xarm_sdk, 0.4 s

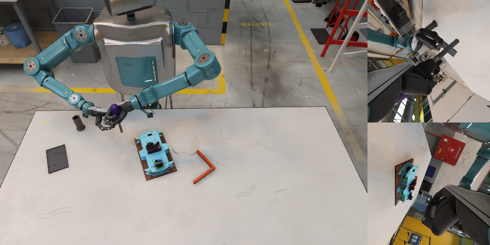R 452 -119 162, 87 34 -35, -31 94 14, 0, tips 18 41 105, 19 53 107, 7 45 63. L 513 -89 277, 86 -48 -16, 51 85 15, 0, tips 37 -65 101, 20 -35 71, 5 -35 71. Base. Camera 1229 234 1148, -64 0 -77, 1 100 -1
right.set_servo_cartesian([452.2, -119.4, 162.0, 158.8, 68.0, 178.5])
right.set_gripper_position(0)
right.move_thumb(18.3, 40.7, 105.2)
right.move_index(19.5, 53.4, 106.9)
right.move_middle(6.6, 44.8, 63.0)
left.set_servo_cartesian([513.1, -89.4, 276.8, 136.2, 77.1, 106.2])
left.set_gripper_position(0)
left.move_thumb(36.7, -65.4, 101.4)
left.move_index(19.8, -35.2, 71.4)
left.move_middle(5.5, -34.7, 70.7)
base.move(0.0, 0.0, 0.0)

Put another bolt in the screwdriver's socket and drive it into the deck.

right.set_servo_cartesian([445.8, -83.4, 141.7, 169.2, 76.0, 196.3])
right.move_thumb(18.8, 44.6, 103.1)
right.move_index(19.3, 50.5, 104.8)
right.move_middle(6.5, 44.8, 63.6)
left.set_servo_cartesian([512.6, -89.5, 277.1, 137.1, 76.9, 107.0])
left.move_thumb(33.6, -75.0, 95.7)
left.move_index(22.0, -46.2, 55.4)
left.move_middle(5.5, -42.8, 53.7)
